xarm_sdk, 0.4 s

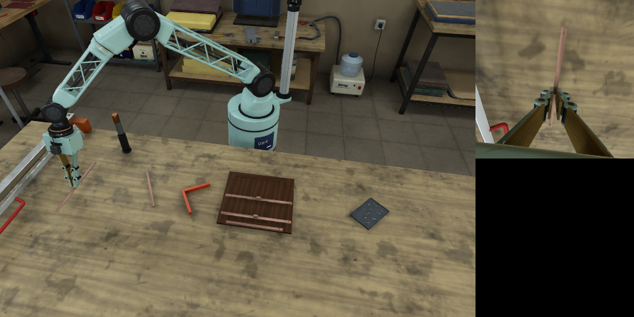R 107 -962 74, 18 -16 -97, 66 75 0, 6. Base. Camera 1259 -735 1120, -64 32 -70, 45 89 0
arm.set_servo_cartesian([107.2, -962.5, 73.5, 179.9, 13.8, 138.9])
arm.set_gripper_position(30)
base.move(0.0, 0.0, 0.0)

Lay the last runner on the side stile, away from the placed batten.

arm.set_servo_cartesian([148.0, -877.1, 95.4, 178.0, 7.8, 123.3])
arm.set_gripper_position(0)
